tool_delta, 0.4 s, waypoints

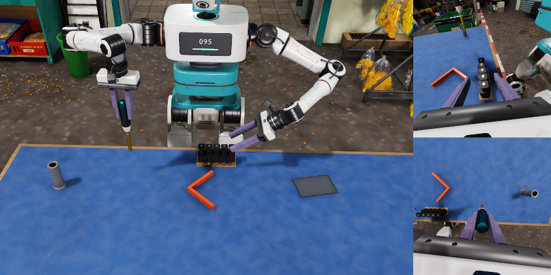R -276 786 1075, 0 100 1, -99 0 13, 30. L 112 969 1151, -84 55 0, 1 0 100, 72. Base. Camera 1082, 1 64 77, 100 -1 0

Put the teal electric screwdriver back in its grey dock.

R535592492500501503471 L561500445500500500500 B500500500
